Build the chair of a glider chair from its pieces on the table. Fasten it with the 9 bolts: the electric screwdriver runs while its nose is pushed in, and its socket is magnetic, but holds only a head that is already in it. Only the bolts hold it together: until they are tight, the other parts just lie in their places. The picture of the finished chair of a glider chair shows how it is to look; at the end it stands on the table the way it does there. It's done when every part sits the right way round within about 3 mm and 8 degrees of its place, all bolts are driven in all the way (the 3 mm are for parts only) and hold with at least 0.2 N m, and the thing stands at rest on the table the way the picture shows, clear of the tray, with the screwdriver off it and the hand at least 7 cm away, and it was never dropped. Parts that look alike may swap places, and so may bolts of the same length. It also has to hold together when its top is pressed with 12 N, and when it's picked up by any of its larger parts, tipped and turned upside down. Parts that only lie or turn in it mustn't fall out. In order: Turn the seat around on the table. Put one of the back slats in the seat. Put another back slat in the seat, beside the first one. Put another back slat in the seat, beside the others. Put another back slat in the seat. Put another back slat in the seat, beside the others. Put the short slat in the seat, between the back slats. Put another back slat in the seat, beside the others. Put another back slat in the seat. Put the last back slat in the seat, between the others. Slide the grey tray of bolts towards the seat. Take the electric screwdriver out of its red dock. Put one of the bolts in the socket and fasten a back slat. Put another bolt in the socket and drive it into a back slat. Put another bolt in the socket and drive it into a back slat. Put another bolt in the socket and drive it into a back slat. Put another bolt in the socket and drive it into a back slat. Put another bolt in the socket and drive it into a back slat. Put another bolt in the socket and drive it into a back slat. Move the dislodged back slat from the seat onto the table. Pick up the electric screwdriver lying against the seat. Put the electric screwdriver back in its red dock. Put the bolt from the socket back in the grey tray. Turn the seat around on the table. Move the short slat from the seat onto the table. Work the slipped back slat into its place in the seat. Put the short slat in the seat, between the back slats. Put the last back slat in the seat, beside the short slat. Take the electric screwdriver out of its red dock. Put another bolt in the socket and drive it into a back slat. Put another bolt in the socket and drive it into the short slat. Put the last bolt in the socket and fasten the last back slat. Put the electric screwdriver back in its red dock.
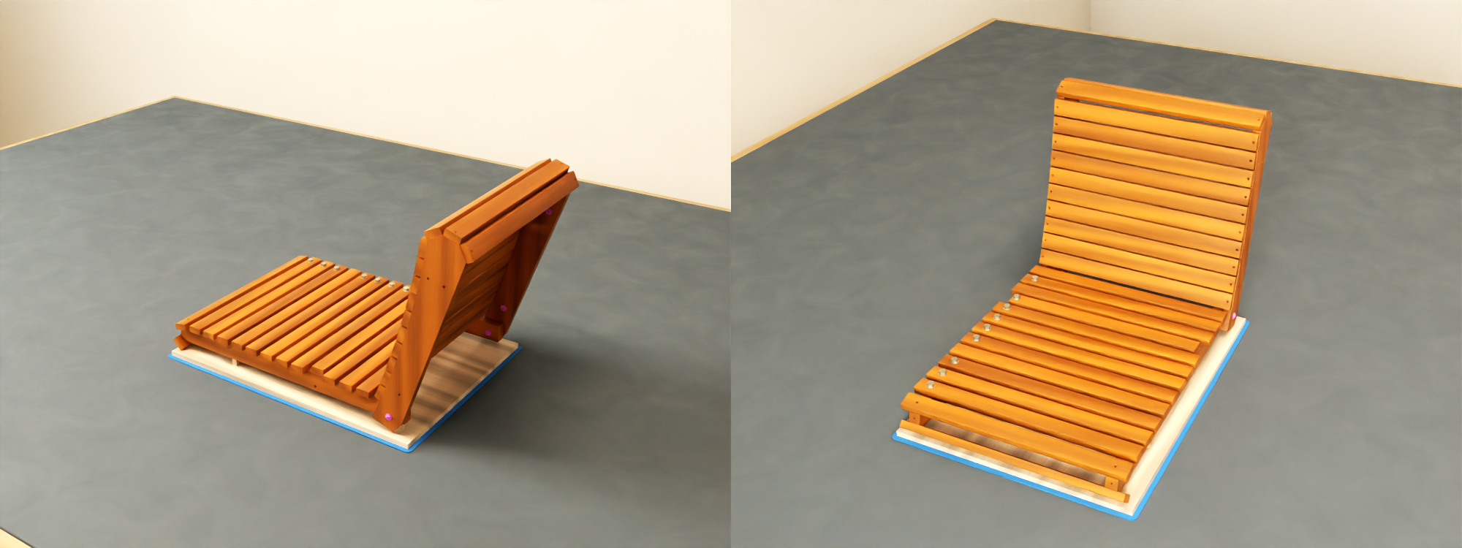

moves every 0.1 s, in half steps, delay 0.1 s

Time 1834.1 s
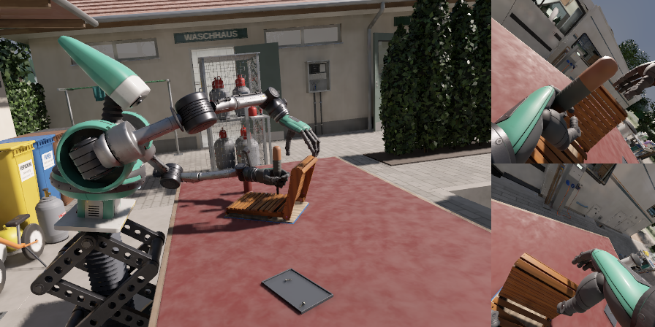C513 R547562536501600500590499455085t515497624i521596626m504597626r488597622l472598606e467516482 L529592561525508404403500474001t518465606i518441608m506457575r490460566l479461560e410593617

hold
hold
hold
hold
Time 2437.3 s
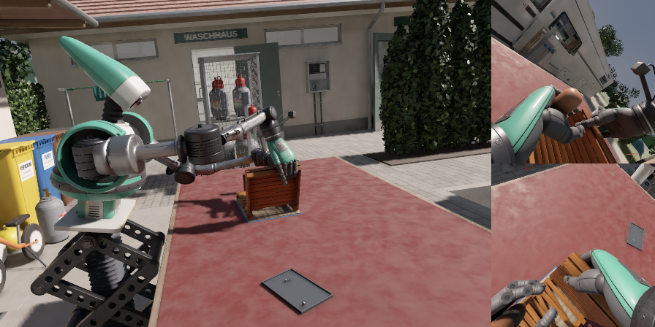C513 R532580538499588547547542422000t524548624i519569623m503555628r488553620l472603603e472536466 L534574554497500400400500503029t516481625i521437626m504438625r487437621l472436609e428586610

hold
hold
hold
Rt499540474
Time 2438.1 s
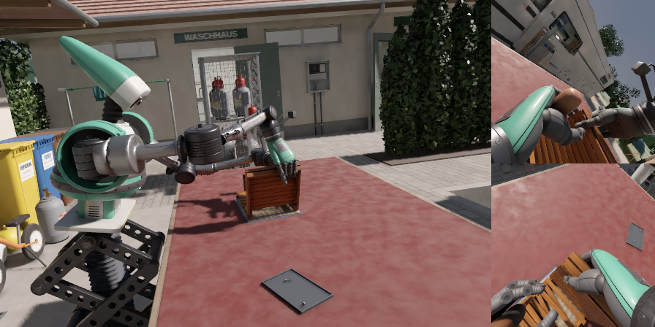C513 R532580538499588547547542423000t524548624i519569623m503555628r488554620l472603603e472536466 L534574554497500400400499503032t515484625i521437626m504438625r487437621l472436609e428586610

hold
hold
hold
Rt500540473
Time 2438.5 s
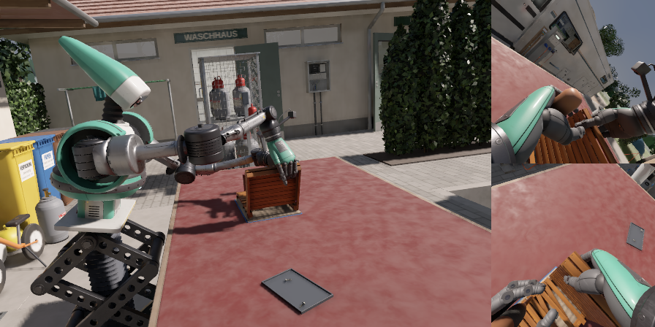C513 R532580538499588547547542423000t524548624i519569623m503555628r488554620l472603603e472536466 L534574554497500400400499503029t516481625i521437626m504438625r487437621l471436609e428586610

hold
hold
hold
hold
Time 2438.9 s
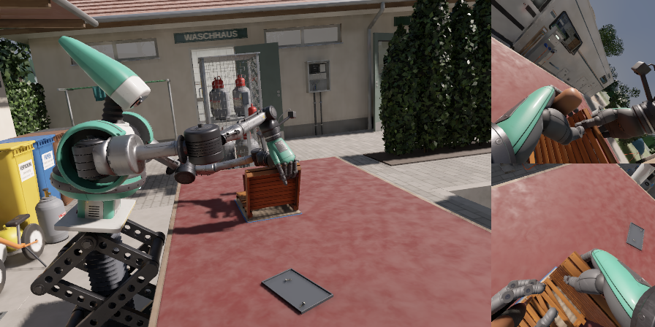C513 R532580538499588547547542422000t524547624i519569623m503555628r488554620l472603603e472536466 L534574554497500400400499503028t515480625i521437626m504438625r487437621l472436609e428586610

hold
hold
hold
hold
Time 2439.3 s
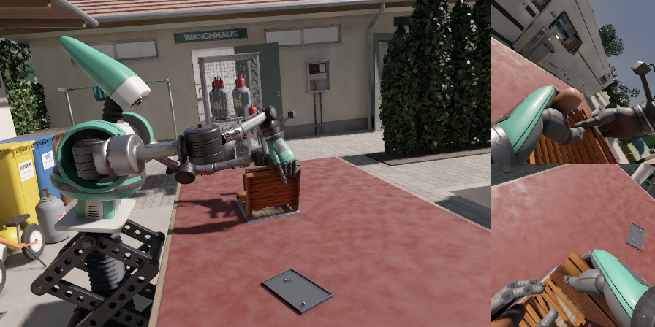C513 R532580538499588547547542423000t524547624i519569623m503555628r488553620l472603603e472536466 L534574554497500400400499503031t515483625i521437626m504438625r487437621l472436609e428586610

hold
hold
hold
hold
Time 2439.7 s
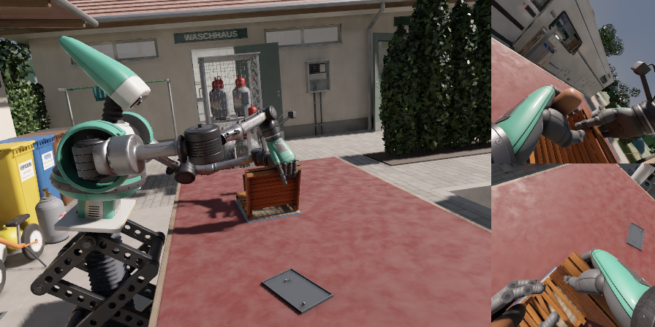C513 R532580539499588547547542423000t525548624i519569623m503555628r488553620l472603603e472536466 L534574554497501400400500503033t514486625i521437626m504438625r487437621l472436609e428586610

hold
hold
Rt497540474
hold
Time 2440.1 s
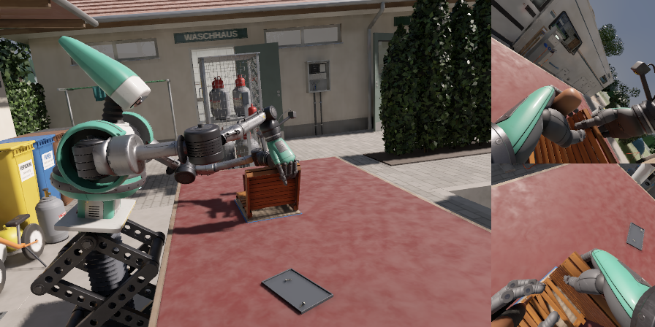C513 R532580538498588547547542423000t525548624i519568623m503555628r488553620l472603603e472536466 L534574554497500400400500503034t515486625i521437626m504438625r487437621l472436609e428586610

hold
hold
Rt498540474 Lt501481500
Lt502478500
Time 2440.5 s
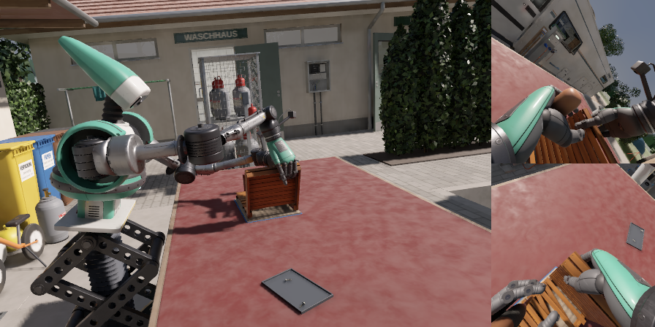C513 R532580538498588547547542423000t524547624i519569623m503555628r488553620l472603603e472535466 L534574554497501400400499503037t513489624i521437626m504438625r487437621l472435609e428586610

Lt501479500
Lt501480500
hold
hold
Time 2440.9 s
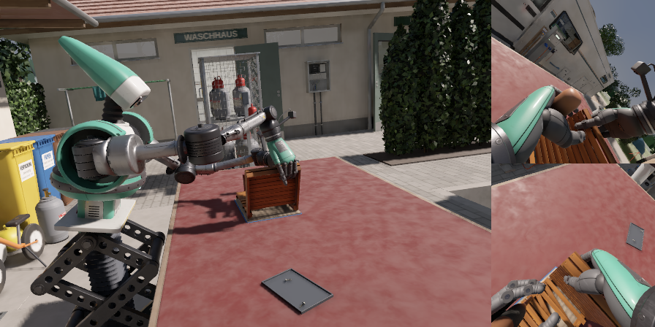C513 R532580538498588547547542423000t524547624i519569623m503555628r488553620l472603603e472536466 L534574554497501400400499503036t514488625i521437626m504438625r487437621l472435609e428586610

hold
hold
hold
hold
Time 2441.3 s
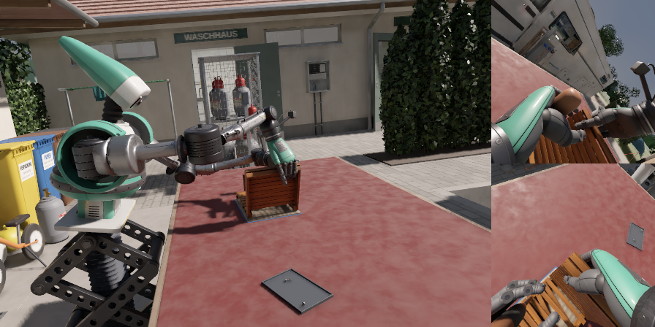C513 R532580538498588547547542423000t524547624i519569623m503554628r488553620l472603603e472536466 L534574554497500400400500503034t515487625i521437626m504438625r487437621l472436609e428586610

hold
Lt500483499
hold
hold
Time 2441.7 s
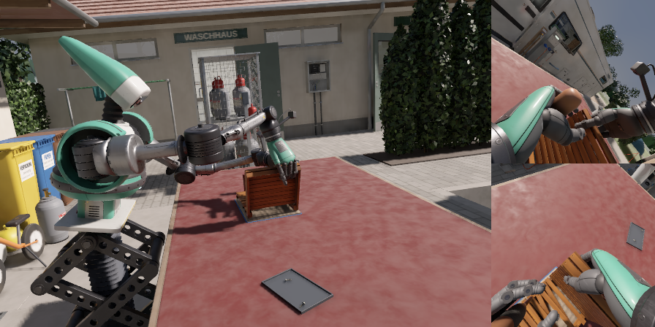C513 R532580539498588547547542423000t524547624i519569623m503555628r488553620l472603603e472536466 L534574554497500400400500503031t515484625i521437626m504438625r487437621l472436609e428586610

hold
hold
hold
hold
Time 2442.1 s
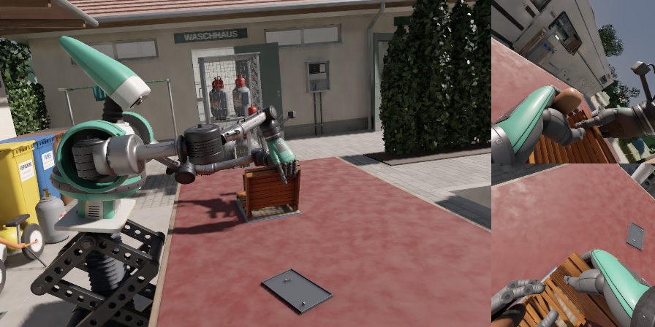C513 R532580538498588547547542423000t524547624i519569623m503554628r488553620l472603603e472536466 L534574554497500400400500503033t515485625i521437626m504438625r487437621l471436609e428586610

hold
hold
hold
hold
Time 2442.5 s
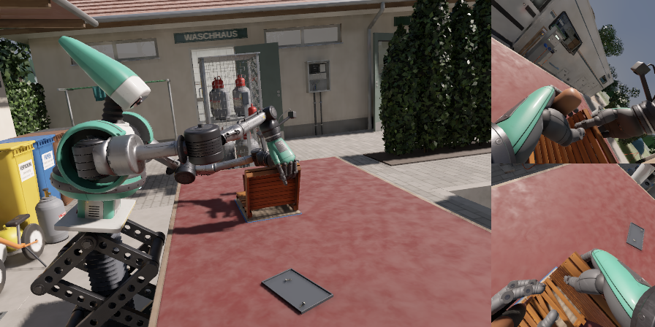C513 R532580538499588547547542423000t524547624i519569623m503555628r488553620l472603603e472536466 L534574554497500400400500503031t515484625i521437626m504438625r487437621l472436609e428586610

hold
hold
hold
hold
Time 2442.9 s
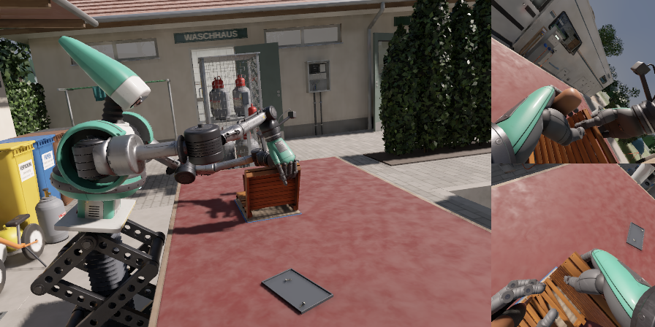C513 R532580539499588547547542423000t524547624i519569623m503555628r488553620l472603603e472536466 L534574554497500400400500503029t515482625i521437626m504438625r487437621l472435609e428586610

Rt499540474
hold
hold
Rm502478488
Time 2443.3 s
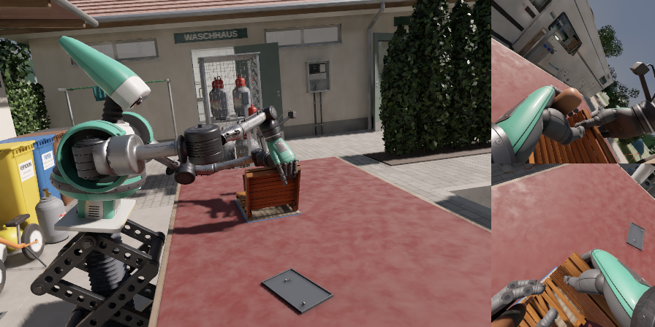C513 R532580539499588547547542423000t524547624i519569623m503555628r488553620l472603603e472536466 L534574554497500400400500503028t516481625i521437626m504438625r487437621l472436609e428586610

hold
hold
hold
hold
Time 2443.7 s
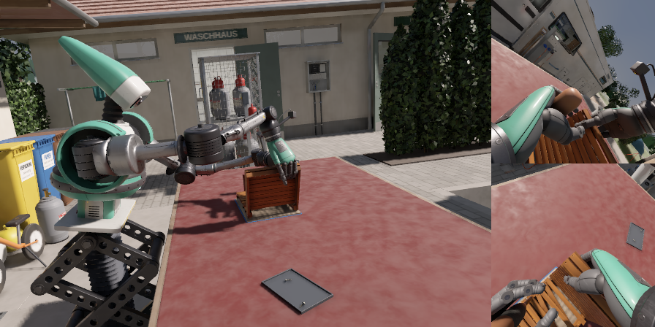C513 R532580538498588547547542423000t524547624i519569623m504554628r488553620l472603603e472536466 L534574554497500400400500503027t516480625i521437626m504438625r487437621l472436609e428586610

hold
hold
hold
hold
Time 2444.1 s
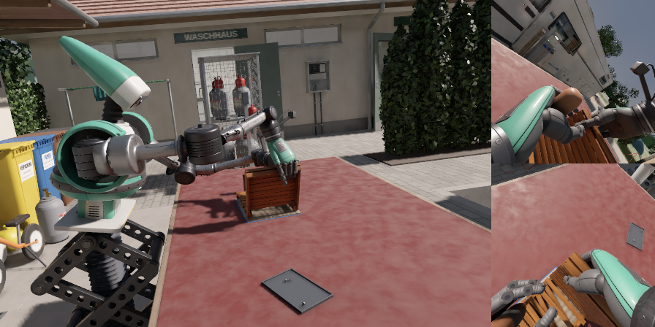C513 R532580539499588547547542423000t524547624i519569623m504555628r488553620l472603603e472536466 L534574554497500400400500503026t517479625i521437626m504438625r487437621l472436609e428587610

hold
hold
hold
hold
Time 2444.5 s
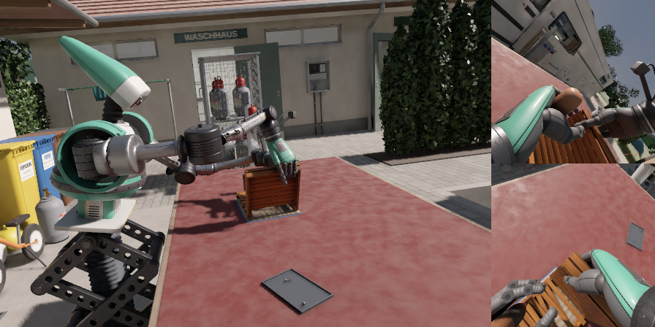C513 R532580538499588547547542422000t524547624i519569623m504555628r488553620l472603603e472536466 L534574554497500400400501503026t516479625i521437626m504438625r487437621l472436609e428587610

hold
Rm502478488
hold
hold
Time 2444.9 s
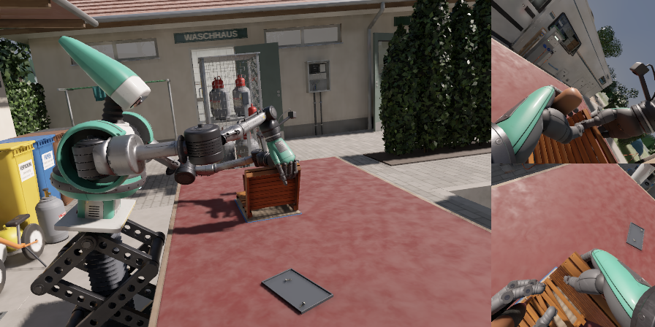C513 R532580539499588547547542422000t524547624i519569623m504554628r488553620l472603603e472536466 L534574554497499400400501503025t516478625i521437626m504438625r487437621l472435609e428587610

Rt500540474
hold
hold
hold
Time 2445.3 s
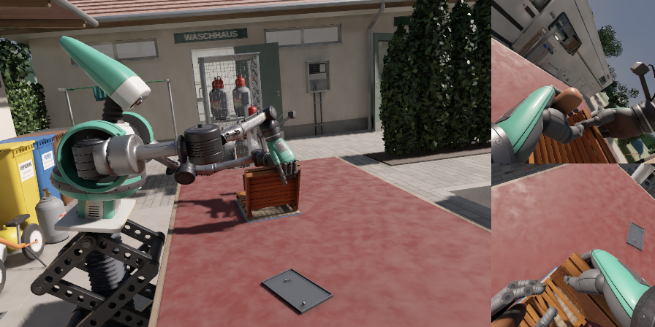C513 R532580539499588547547542422000t524547624i519569623m503554628r488553620l472603603e472536466 L534574554497499400400501503025t516478625i521437626m504438625r487437621l472435609e428587610

hold
hold
hold
hold
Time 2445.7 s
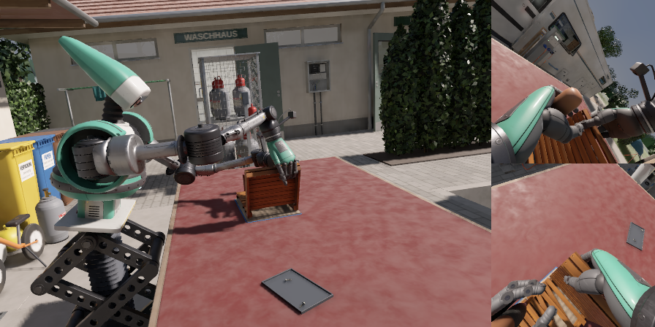C513 R532580538499588547547542422000t524547624i519569623m503554628r488553620l472603603e472536466 L534574554497499400400501503024t516476625i521437626m504438625r487437621l472435609e428587610

hold
hold
L497496491
L494492501502504501500
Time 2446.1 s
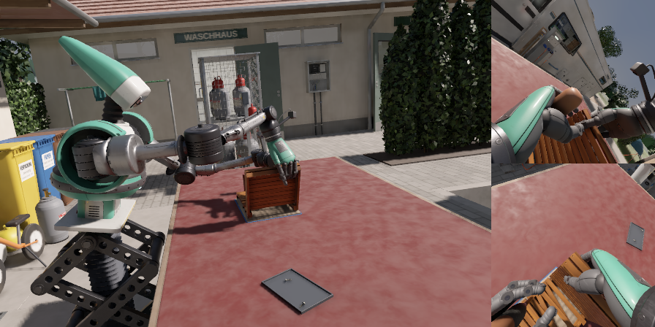C513 R532580538499588547547542422000t524547624i519569623m503554628r488553620l472603603e472536466 L534574554497499400400500503024t516476625i521437626m504438625r487437621l472435609e428587610

L496490509
L496486514503504499500
L498484518503504499500
Ri501487498 L499482521503504499500
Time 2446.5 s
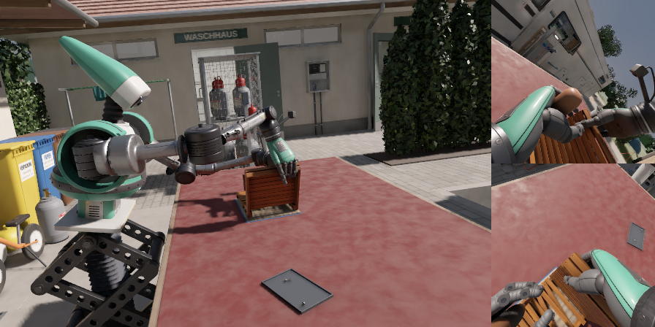C513 R532580539499588547548542423000t524547624i519569623m503554628r488553620l472603603e472535466 L534573556496498400400500504023t516476625i521437626m504438625r487437621l472435609e428586610

L499482523503504499500
L498482525503504499500t500496500
Rt497541474m503480490 L497490519
hold
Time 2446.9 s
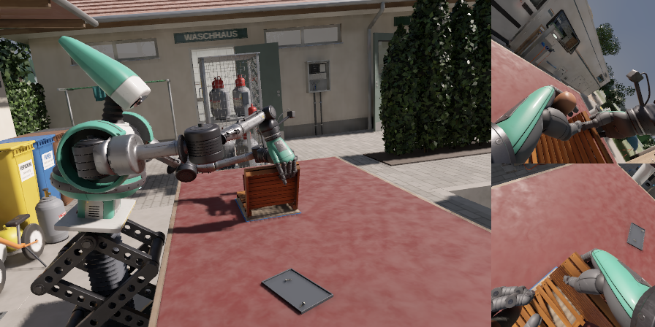C513 R532580540498588547548542423000t525547624i519568623m503553628r488553620l472603603e472535467 L534570561493498400400500507016t515469624i521437626m504438625r487437621l472435609e429584612

Rm503481490
Rr500501500
Rt498541473
hold
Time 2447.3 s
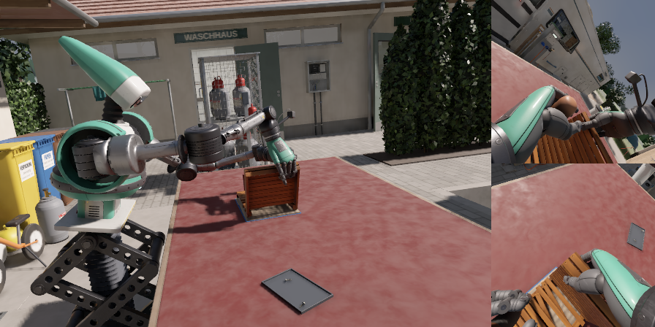C513 R532580540498588547548542423000t525547624i519568623m502553628r487553620l472603603e472535467 L534570562493499400400500507016t515469625i521437626m504438625r487437621l472435609e429583612

Rr501499500
hold
hold
hold
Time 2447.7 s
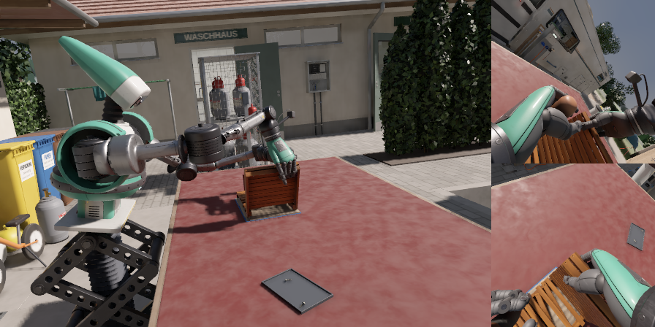C513 R532580540498589546548541423000t525547624i519568623m502553628r488554620l472603603e472535467 L534570562493499400400500507016t515469625i521437626m504438625r487437621l472435609e429583612

hold
hold
Rr500501500
hold
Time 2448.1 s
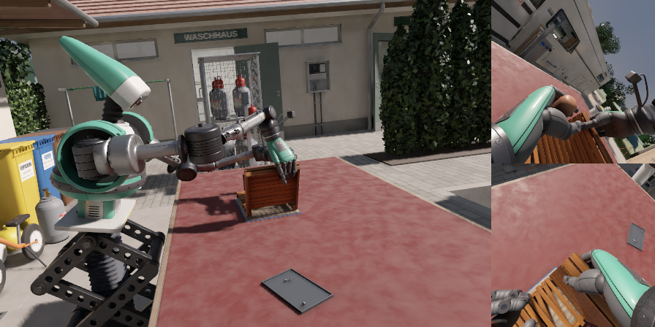C513 R532580540498589546548541423000t525547624i519568623m502553628r488553620l472603603e472535467 L534570562493499400400500507016t515469625i521437626m504438625r487437621l472435609e429583612

Rr500501500
Rr500499500
hold
hold
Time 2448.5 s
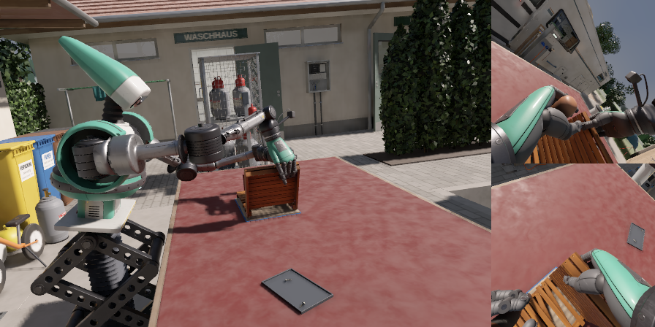C513 R532580540498588547548541423000t525547624i519568623m502552628r488554620l472603603e472535467 L534570562493499400400500507016t515469625i521437626m504438625r487437621l472435609e429583612

Rr501500500
hold
Rr500501500
Rr500499500
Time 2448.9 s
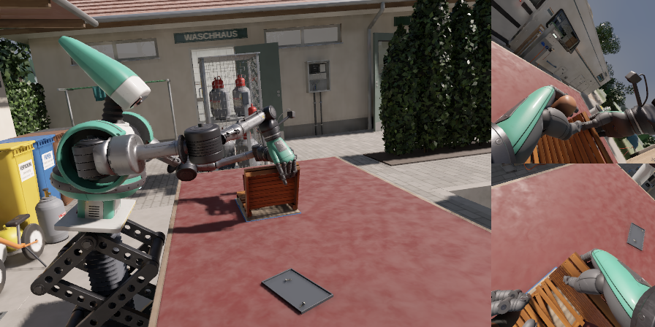C513 R532580540498588547548542423000t525547624i519567623m502553628r488554621l472603603e472535467 L534570562493499400400500507016t515469625i521437626m504438625r487437621l472435609e429583612

hold
Rr501498499
Rr501500500
Rr500501500
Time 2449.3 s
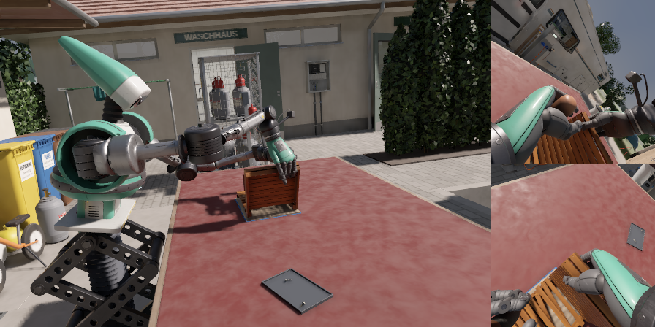C513 R532580540498589547548541423000t525546624i519567623m502552627r488554621l472603603e472535467 L534570562493499400400500507016t515469625i521437626m504438625r487437621l472435609e429583612

Rr500499500
hold
hold
Rr500501500
